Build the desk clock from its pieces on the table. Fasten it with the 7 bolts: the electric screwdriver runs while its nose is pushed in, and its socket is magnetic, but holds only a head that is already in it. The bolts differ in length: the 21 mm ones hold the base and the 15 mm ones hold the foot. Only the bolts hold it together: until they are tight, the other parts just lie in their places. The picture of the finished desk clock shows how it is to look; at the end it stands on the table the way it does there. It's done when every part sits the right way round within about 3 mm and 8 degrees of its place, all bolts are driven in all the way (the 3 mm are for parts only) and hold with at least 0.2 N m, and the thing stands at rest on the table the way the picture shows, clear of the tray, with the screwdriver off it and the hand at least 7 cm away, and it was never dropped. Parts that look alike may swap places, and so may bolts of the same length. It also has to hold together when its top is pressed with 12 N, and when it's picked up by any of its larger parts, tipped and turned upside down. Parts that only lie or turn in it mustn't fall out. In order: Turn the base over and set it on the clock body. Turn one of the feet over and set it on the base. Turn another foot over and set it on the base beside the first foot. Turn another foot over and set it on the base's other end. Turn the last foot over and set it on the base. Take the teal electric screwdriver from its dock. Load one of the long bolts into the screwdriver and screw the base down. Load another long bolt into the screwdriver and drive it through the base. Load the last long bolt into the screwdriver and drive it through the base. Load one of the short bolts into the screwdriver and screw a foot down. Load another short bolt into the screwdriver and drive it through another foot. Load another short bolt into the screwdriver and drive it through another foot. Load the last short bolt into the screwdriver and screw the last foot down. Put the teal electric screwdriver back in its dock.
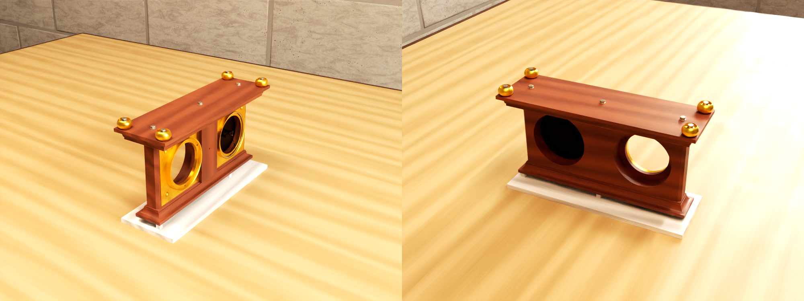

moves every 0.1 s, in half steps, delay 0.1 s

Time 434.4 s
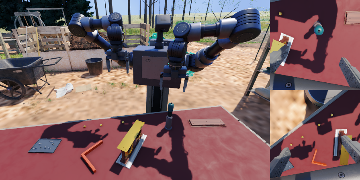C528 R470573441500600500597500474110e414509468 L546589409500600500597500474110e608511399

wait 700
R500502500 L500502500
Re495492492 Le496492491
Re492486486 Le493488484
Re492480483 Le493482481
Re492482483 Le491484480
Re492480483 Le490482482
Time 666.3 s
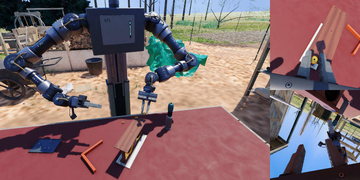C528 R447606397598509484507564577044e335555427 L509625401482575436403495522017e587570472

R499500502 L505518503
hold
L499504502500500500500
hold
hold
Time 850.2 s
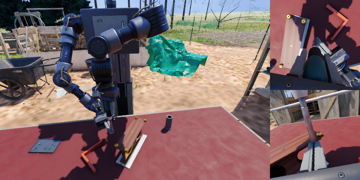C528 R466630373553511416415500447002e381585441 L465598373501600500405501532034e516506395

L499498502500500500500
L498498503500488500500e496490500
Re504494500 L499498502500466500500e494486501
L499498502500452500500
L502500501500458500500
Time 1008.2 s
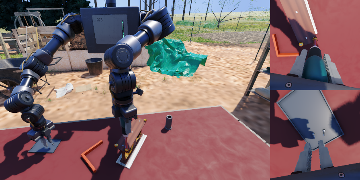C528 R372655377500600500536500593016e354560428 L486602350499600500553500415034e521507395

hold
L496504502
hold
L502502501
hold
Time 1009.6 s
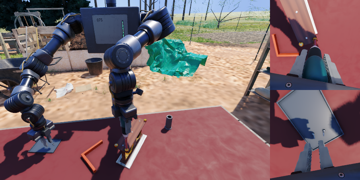C528 R372655377500600500536500593016e354560428 L486602350499600500553500415034e520507395

L498502496
L501502498
hold
L504502500
hold
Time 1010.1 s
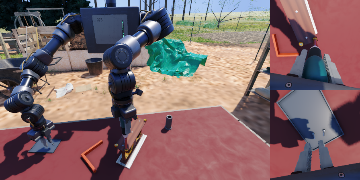C528 R372655376500600500536500593016e354560428 L486602350499600500553500415034e520507395

L503502502
L502502504
L501500506
L500500504
L498500503
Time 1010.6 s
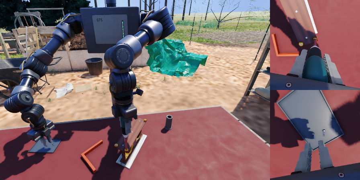C528 R372655376500600500536500593016e354560428 L486602350499600499553500415034e522507395

hold
L496500502
L496500500
hold
L499500497
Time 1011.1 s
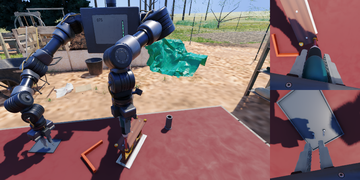C528 R372655376500600500536500593016e354560428 L485602350500600499553500415034e520507395

L501500498
L503502499
hold
hold
hold
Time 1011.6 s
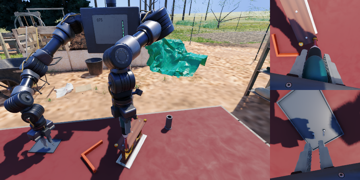C528 R372655377500600500536500593016e354560428 L485602350500600500553500415034e520507395

hold
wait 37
R500502500500500500494 L502504501
R500504500 L502506501
R502506501 L500510500
R500510500 L500512500
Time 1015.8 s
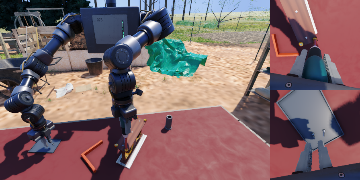C528 R372655377500600500536500593010e354560428 L486602350499600499553500415034e520508395

R500512500 L500514500
R499514497
R501512498
R501512498
R500512500
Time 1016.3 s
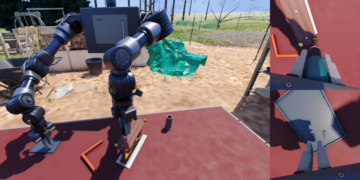C528 R372658377500600500536500593010e356561428 L485603350500600500553500415034e520508395

R498514499
R498514499
R499514497
R499514497
R501514498 L502510501
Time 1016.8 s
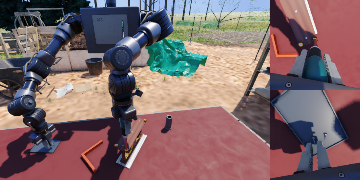C528 R371662376500600500536500593010e358562427 L485603350500600500553500415034e520508395

R501510498
R501508498
R500506500
R500508500 L499508502
R500508500
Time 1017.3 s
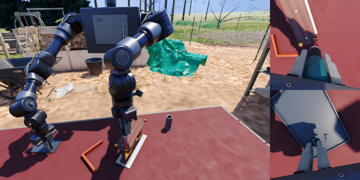C528 R371664377500600500536500593010e360563427 L485603350500600499553500415034e520509395

R501506498
R501504498
R501504498
R500506500
R500506500 L502510501
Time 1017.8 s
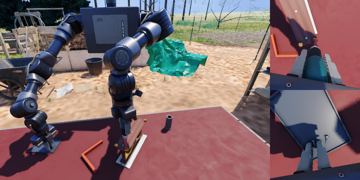C528 R371665377500600500536500593010e361563427 L485603350500600499553499415034e520509395

hold
hold
hold
R498502499500502500490
L500510500
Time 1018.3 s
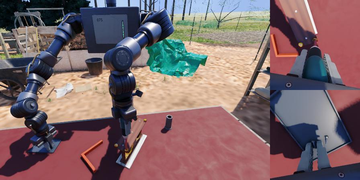C528 R371665377500600500537500593010e361564427 L485603350500600499553499415034e520509395

hold
hold
hold
hold
hold
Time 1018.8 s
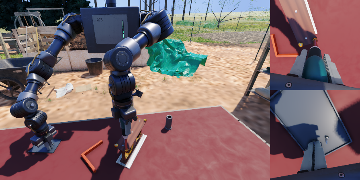C528 R371665377500600500537500593002e361564427 L485604350500600499553500415034e520509395

L500510500
hold
hold
L500510500
hold
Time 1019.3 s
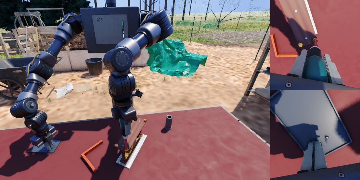C528 R371665377500600500537500593002e361564427 L485604350500600499553500415034e520509395

hold
hold
hold
hold
hold
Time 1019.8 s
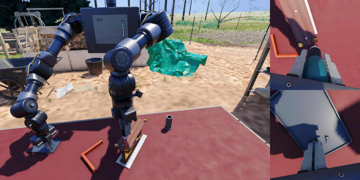C528 R371665377500600500537500593002e361564427 L485604350500600499554500416034e520509395

L499510502
hold
hold
hold
hold
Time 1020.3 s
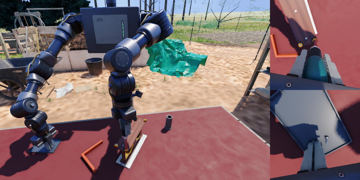C528 R371665377500600500537500593002e361564427 L485604350500600499554499416034e520509395

hold
hold
hold
hold
hold
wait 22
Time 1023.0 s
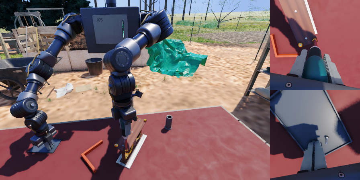C528 R371665377500600500537500593002e361564427 L485604350500600499553499415034e520509395

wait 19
R501502498 L500506500
R501498498 L499500502502496501500
R501492498 L501494503502492501500
R500484500 L501494503502492501500
R500478500 L501494503
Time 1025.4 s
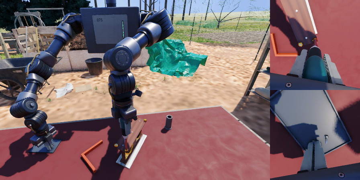C528 R371664376500600500537500593002e360563427 L485603350500600499556499417034e520509395

R500476500500498500500 L501490503
R506474499497494498500 L501488503
R520470503493486496500 L499484502
R541464506487474494500 L499484502
R570458508476454490500 L500482500
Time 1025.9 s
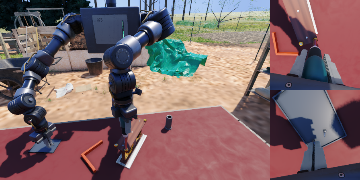C528 R375657376502600496529503596002e352562430 L485601350499600500557501418034e521507395

R594458508465438488500 L500480500
R604464510458426488500 L498476503
R610468509450420493500 L489472514
R605472508443418498500 L471468532
R598474509440420503500 L454468549500502500500
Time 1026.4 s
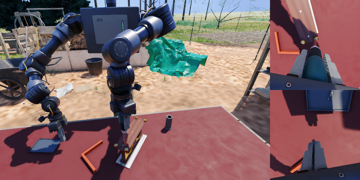C528 R399648378519592467472537588002e341564441 L483596353499600500557500418034e522503395

R594472508436424508500 L440468564500504500500e492472502
R590472506433428513500 L434474572500506500500
R590472506427432519500 L432482576500506500500
R590470506424436524500 L442494568
R592470507422442527500 L457508547
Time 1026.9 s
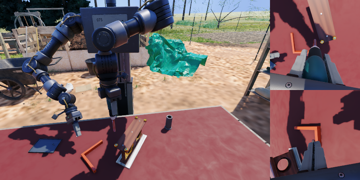C528 R421642380538570439427563527002e340569449 L468590369500600499554500416034e519499395

R593468505419446532500 L475518529502502501500
R597468506417454536500e564550502 L491516511
R603466505415460539500 L498508503
R610464504417468540500
R612464498422476539500 L502500501
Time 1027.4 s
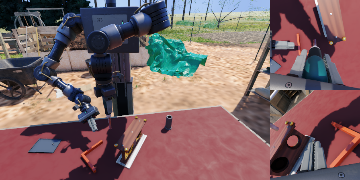C528 R446634382550535421414533460002e356581449 L465594373499600500553500415034e517502395

R607470483431484535500
R587478469448490527500
R560490459472494515500 L500498500
R536496461
R516500474
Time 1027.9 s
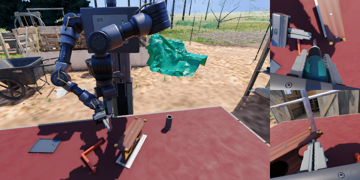C528 R465629375553514416416499446002e377586446 L465594373499600500553500415034e517502395

R506500490
hold
hold
hold
hold
hold
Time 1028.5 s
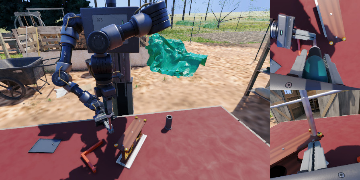C528 R465629373553515417416499446002e378586445 L465594373499600500553500415034e517502395

hold
hold
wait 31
L502500504
L504504505
L506508506
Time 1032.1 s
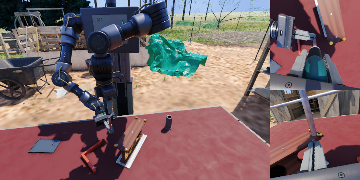C528 R465629373553515417416499446002e378586445 L465594373499600500553500415034e517502395

L506510506
L504510505
L502508504
hold
L499500502500502500500
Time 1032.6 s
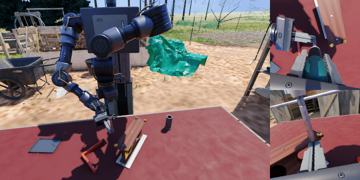C528 R465629373553515417416499446002e378586445 L466596374499600500553500415034e518504395

L500500500501518498500
L498498499500536500500e490486501
Re502498497 L500498500500548500500
L500498500498548499500e494482501
L501502503498526499500
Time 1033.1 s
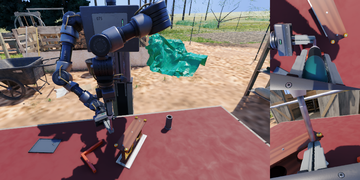C528 R465630373553515417416499446002e379586445 L466597374499600500528500404034e517502395

L498494499500500500500
L499498502500504500500
L502498501500528500500
L502498501500548500500
L500498500500548500500
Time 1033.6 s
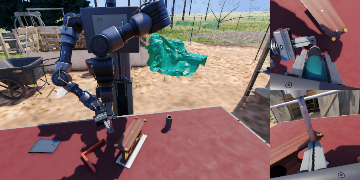C528 R465629373553515417416499446002e378586445 L466596374499600500510500401034e517500395

L498498499501526498500
L498500499501500498500
L500500500500504500500
L502498501500528500500
L502498501500546500500e494482501
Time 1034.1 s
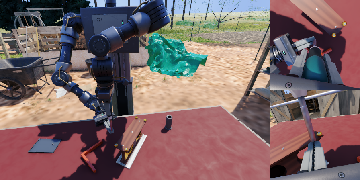C528 R465629373553515417416500446002e378586445 L466597373499600500493500400034e516500395

Re501502498 L502498501500548500500
L499498502500526500500
L501500503501500498500
L500496500500506500500
L500498500500528500500
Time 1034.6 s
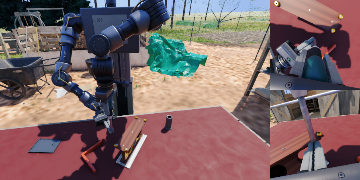C528 R465629373553515417416500446002e378586444 L466597373500600500473500404034e515498396

L500498500500546500500
L500498500501548498500
L499500502500526500500e492490502
L499502502500498500500
hold
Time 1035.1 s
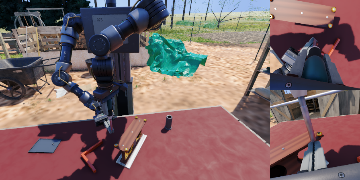C528 R465629373553515417416499446002e378586445 L466597373500600500450500413034e514496396

L500502500500498500500
L500500500500504500500
hold
hold
R500498500498500499500
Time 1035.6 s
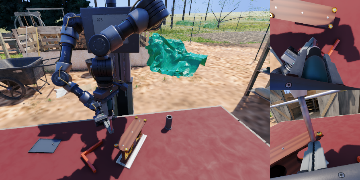C528 R465629373553515417416499446002e378586445 L466597373500600500451500413034e514496396

hold
hold
hold
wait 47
L499502502500506500500
L500502500500524500500
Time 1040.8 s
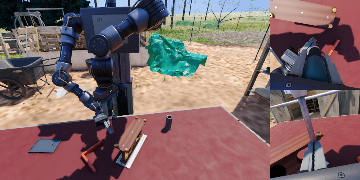C528 R465630373553514416416499446002e379586445 L466597373500600500450500413034e514496396

L500502500500540500500
L500500500500550500500
L500500500500544500500
L500500500500516500500
hold
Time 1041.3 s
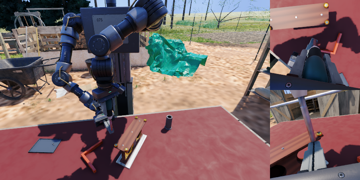C528 R465630373553515416416499446001e379586445 L466597373500600500426500433034e512494397

L500500500500512500500
L500500500500534500500
L500500500500548500500
L499500502500542500500e500500500
L499500502500518500500
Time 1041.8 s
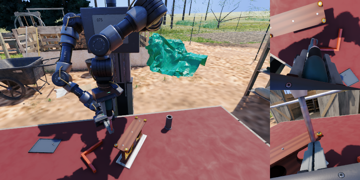C528 R465630373553514416416499446002e379586445 L466597373500600501416500446034e512493397

L499500502500500500500
L500500500500512500500
L499500502500534500500
L499500502500548500500
R501498503 L499500502500542500500e500502500
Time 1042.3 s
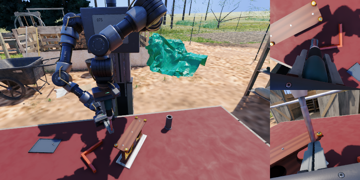C528 R465630373553514416416499446002e379586445 L466597373500600500406500466034e511493397

L499500502500516500500
hold
L500500500500512500500
L498498499500534500500
L498498499500548500500
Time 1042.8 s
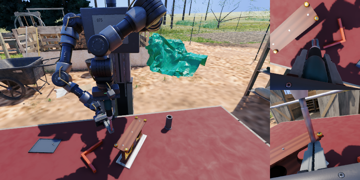C528 R466629373553514416416499446002e379586445 L465597373501600500401501483034e511493397

L499498502500542500500
L500498500499518502500
L500498500499496502500
hold
L500498500500500500500
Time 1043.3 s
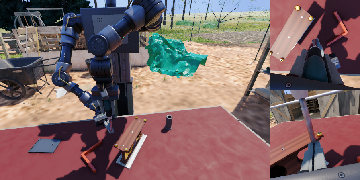C528 R465629373553514416416499446001e379586445 L465597373501600500400501502034e510493397

hold
hold
hold
hold
hold
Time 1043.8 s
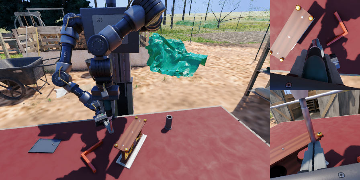C528 R465629373553514416416500446001e379586445 L465597373501600500400501503034e510493397

hold
hold
hold
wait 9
L500498500499502502500
hold
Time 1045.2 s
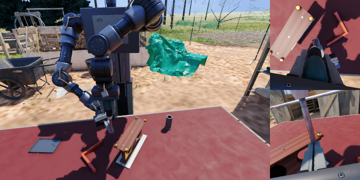C528 R465629373553514416416499446001e379586445 L465597373501600500400501503034e510493397

hold
hold
hold
hold
hold
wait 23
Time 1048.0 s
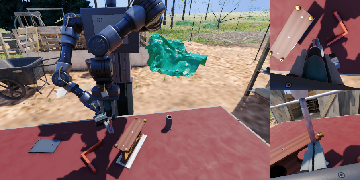C528 R465629373553514416416500446001e379586445 L465597373500600500400500504034e511493397

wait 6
R500500500500500500515
hold
hold
hold
hold
hold
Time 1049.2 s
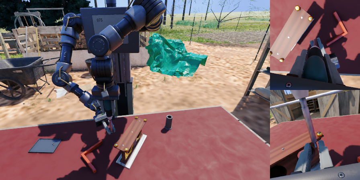C528 R465629373553514416416500446016e379586445 L465597372500600500400500503034e511492397

hold
hold
hold
hold
hold
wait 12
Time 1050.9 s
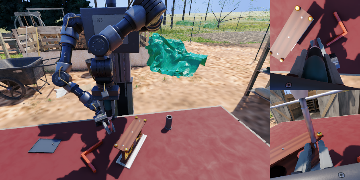C528 R465629373553514416416500446016e379586445 L465597372500600500400500504034e511493397

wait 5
R498498503 L501494503
R498498508 L501488503
R494500513 L500478500
R492500516 L500472500
R488500519 L502468501
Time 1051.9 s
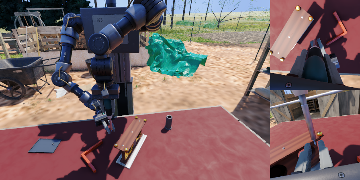C528 R465629375553514416416500446016e377586445 L465595372500600500400500503034e511490397

R486500519503500499500 L501468503
R477502521510502495500 L504466505
R468504522519504488500 L510466511
R438512521537508478500 L531470531
R415520516555514468500 L552478553
